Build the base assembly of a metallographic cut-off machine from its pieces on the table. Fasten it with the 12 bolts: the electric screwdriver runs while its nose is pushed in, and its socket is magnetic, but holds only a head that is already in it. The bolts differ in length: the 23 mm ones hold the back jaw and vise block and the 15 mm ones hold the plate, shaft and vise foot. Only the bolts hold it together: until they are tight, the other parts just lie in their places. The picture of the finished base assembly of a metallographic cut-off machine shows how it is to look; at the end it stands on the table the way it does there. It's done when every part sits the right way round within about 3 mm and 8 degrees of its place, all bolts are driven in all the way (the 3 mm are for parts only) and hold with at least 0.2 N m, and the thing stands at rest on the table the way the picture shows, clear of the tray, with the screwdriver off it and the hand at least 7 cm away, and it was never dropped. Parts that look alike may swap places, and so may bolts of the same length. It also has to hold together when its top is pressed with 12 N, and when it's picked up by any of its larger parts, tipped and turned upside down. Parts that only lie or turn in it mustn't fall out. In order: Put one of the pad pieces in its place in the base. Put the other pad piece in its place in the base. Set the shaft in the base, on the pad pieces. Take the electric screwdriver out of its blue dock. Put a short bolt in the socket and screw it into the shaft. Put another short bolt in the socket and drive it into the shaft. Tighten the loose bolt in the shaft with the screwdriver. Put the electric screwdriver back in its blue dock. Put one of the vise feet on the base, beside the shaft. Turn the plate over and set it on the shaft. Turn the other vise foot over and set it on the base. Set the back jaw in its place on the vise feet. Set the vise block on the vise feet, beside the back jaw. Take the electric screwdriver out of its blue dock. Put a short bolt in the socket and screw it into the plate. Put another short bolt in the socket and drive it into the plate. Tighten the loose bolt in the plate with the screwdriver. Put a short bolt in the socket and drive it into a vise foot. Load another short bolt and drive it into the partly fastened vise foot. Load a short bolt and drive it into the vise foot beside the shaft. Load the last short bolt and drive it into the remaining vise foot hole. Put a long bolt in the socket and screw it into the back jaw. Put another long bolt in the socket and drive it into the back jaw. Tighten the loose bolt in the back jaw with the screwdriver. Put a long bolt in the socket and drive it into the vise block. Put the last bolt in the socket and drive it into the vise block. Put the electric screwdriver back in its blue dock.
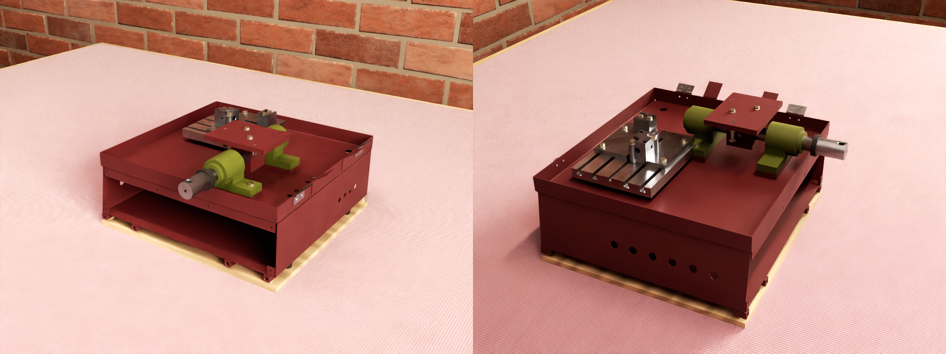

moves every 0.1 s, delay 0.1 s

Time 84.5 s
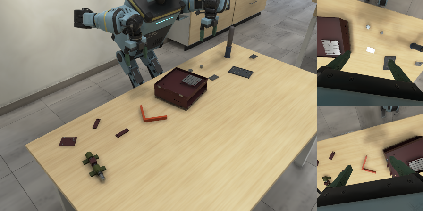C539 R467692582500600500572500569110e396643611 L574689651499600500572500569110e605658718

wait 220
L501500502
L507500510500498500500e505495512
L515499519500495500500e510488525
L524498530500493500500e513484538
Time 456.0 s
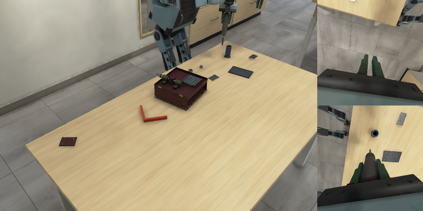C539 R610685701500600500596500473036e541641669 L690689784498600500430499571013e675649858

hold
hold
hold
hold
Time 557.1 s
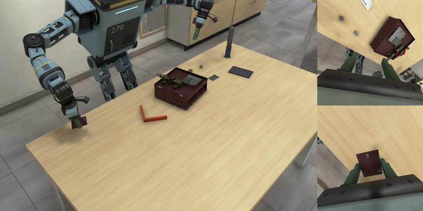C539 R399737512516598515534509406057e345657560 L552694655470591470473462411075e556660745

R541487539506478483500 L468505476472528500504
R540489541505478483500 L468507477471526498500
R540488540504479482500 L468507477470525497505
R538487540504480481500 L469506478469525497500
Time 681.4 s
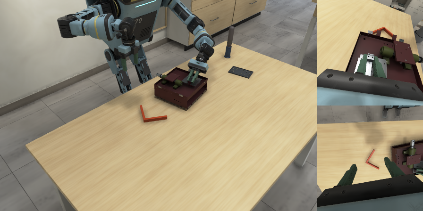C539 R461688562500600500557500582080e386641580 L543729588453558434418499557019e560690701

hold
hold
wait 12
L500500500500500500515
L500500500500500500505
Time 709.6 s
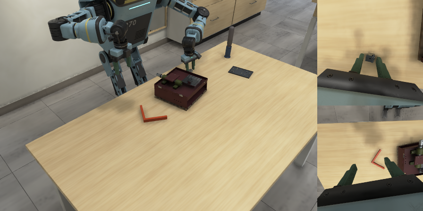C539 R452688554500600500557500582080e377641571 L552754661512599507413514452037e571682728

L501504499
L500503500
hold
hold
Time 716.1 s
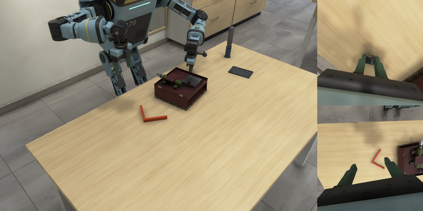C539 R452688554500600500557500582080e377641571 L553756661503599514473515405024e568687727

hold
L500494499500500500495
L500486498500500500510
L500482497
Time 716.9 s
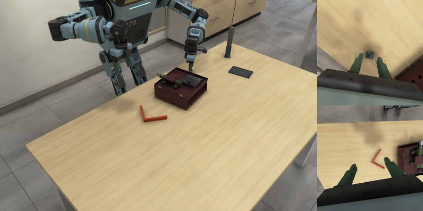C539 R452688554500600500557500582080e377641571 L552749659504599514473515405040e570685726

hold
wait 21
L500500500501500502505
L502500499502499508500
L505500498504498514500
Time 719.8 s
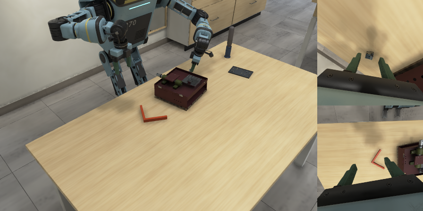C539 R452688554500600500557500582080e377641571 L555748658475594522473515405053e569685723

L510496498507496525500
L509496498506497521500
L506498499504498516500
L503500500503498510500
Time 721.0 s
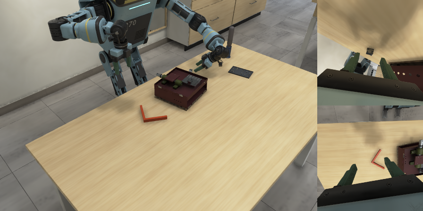C539 R452688554500600500557500582080e377641571 L560746657435570529473514405060e563686708

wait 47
L500501500500500500481
L496505502
L491510504501500500484
L489512506
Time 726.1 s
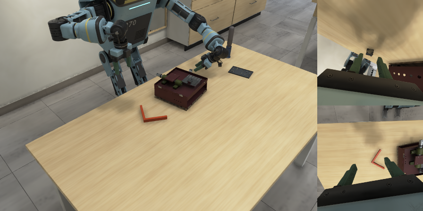C539 R452688554500600500557500582080e377641571 L559748657435570529473514405036e563687708

L490511506
L493507504
L497503502
hold
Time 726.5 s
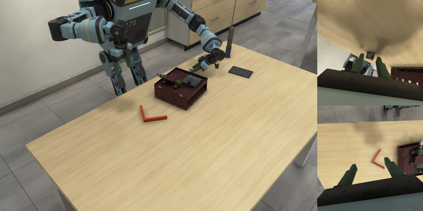C539 R452688554500600500557500582080e377641571 L555752659435570529473514405036e563690711

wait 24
L499502500
L496505502
L494506503
L496505502
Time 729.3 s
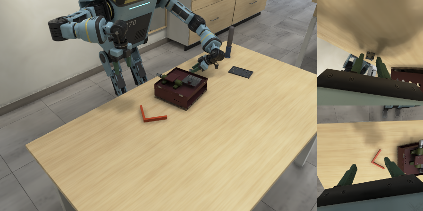C539 R452688554500600500557500582080e377641571 L554753660435570529473514405036e563690712

L497503500
L498502500
hold
hold
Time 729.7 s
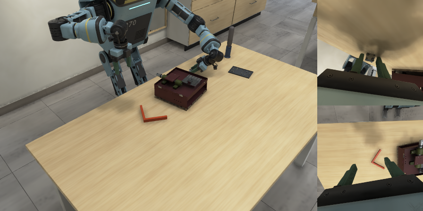C539 R452688554500600500557500582080e377641571 L553754660435570529473514405036e562691712

L500500500500500500464
hold
hold
hold
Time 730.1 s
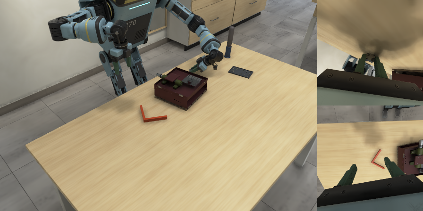C539 R452688554500600500557500582080e377641571 L553754660435570529473515405025e562691712

hold
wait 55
L500491500
L500478500
L500464497498500498500e515480511
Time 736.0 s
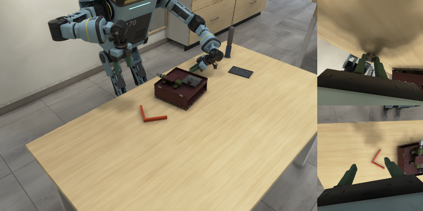C539 R452688554500600500557500582080e377641571 L553752660435570529473515405024e563691713

L499456493496500496500
L498455483492502490500
L495462473488503484500
L494472464484504479500
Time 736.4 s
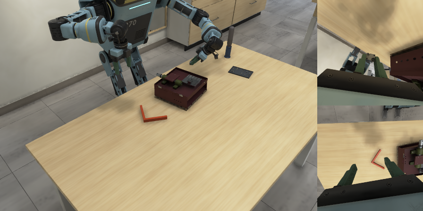C539 R452688554500600500557500582080e377641571 L552734655444579524472509404024e569682717

L494483460483504476500
L494489458482505474500
L494490457482506473500
L494491457484506472500
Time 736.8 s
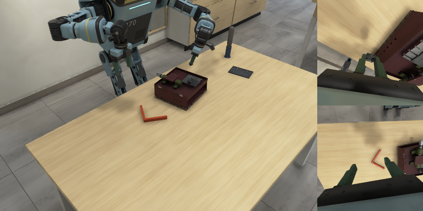C539 R452688554500600500557500582080e377641571 L550727638478598504466496406024e570675713

L493491456484506472500e493487472
L493490456485506472500
L493488457486506471500
L494487459487505470500
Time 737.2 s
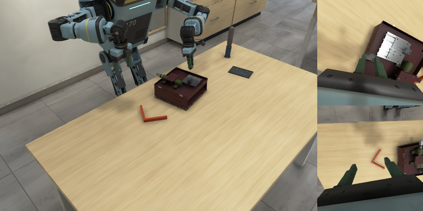C539 R452688554500600500557500582080e377641571 L547722619519596482455492411024e567670702

L495488461488505470500
L495492466490504473500
L495498473492503479500
L497506484496501487500
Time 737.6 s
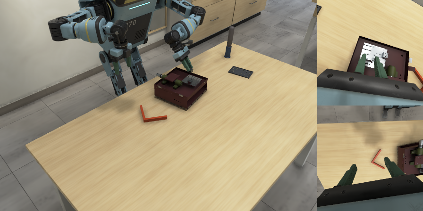C539 R452688554500600500557500582080e377641571 L544718603554576464447498415024e559667687

L499512496499500495500
L500511501
L500507501
L500504500
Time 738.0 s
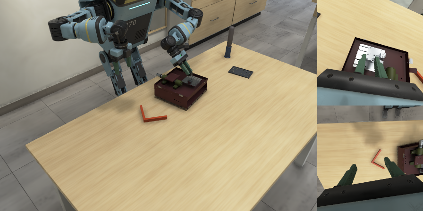C539 R452688554500600500557500582080e377641571 L544722600559571462446500416024e555670683

L500503500
hold
hold
hold
hold
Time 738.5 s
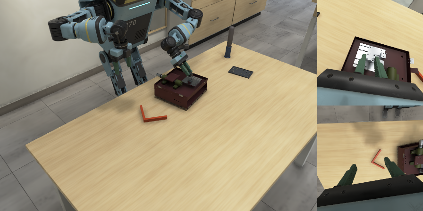C539 R452688554500600500557500582080e377641571 L544723600559571463446500416024e555670683

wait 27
L500501500
L501504499
L501506499499500500500
L500506500
L500506500
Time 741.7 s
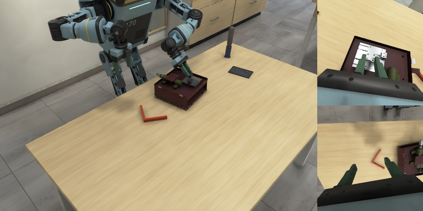C539 R452688554500600500557500582080e377641571 L544725600559571462446500416024e554671684

L500505500
L500504500
L501503500
L501503500
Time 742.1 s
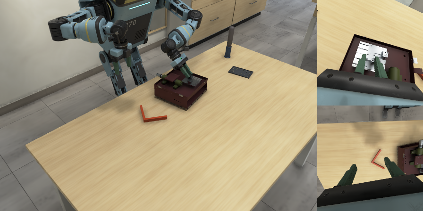C539 R452688554500600500557500582080e377641571 L544727600559571462446500416024e554672684

L500502500
L500502500
hold
L500501500
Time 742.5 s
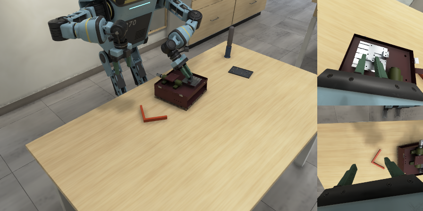C539 R452688554500600500557500582080e377641571 L544728600559571462446500416024e554673684

L500501499
L500501499
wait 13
L500501499500500500515
L500501499500500500506
hold
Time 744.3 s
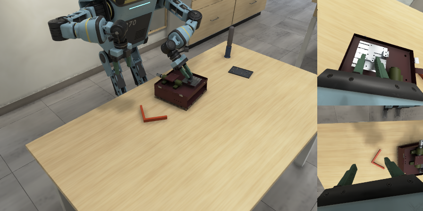C539 R452688554500600500557500582080e377641571 L544728600559571462447500415033e554673684

hold
L499498502
L495494504
L492489506500500500505
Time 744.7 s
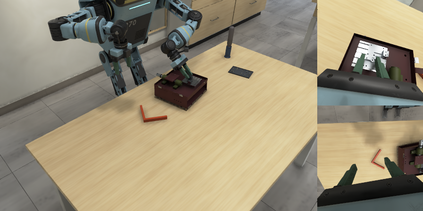C539 R452688554500600500557500582080e377641571 L544728600559571462447500416030e554673684

L488486508e502490498
L487486508500500500509e502486496
L489488506
L493493505
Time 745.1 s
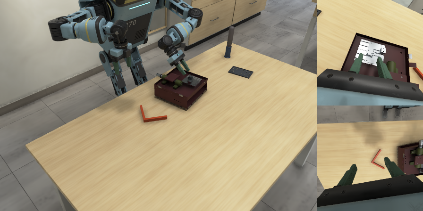C539 R452688554500600500557500582080e377641571 L539722604559571462446499416040e555669683

L497496503
hold
hold
hold
hold
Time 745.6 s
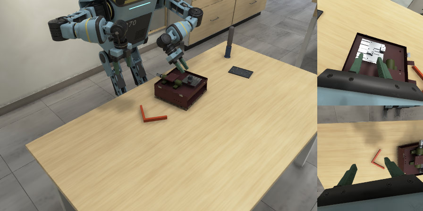C539 R452688554500600500557500582080e377641571 L538720605559571462446500416040e555668683

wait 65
R501500501500500500503 L500499500
R507500506500503500500 L500491501
R514500513500507500494 L502482504501500501500
R523499521500511500500 L510479516503500504500
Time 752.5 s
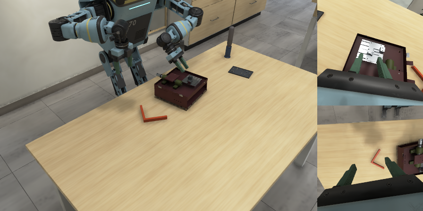C539 R454688556500600500560500580083e378641571 L538718605559571462446500416040e555667683

R531499528500514500495 L520480529504500506500
R537499531500516500500e533492493 L526483538505500508500e530486537
R540499532500517500500 L528485542506500509500
R539500532500518500500 L527487541506500510500
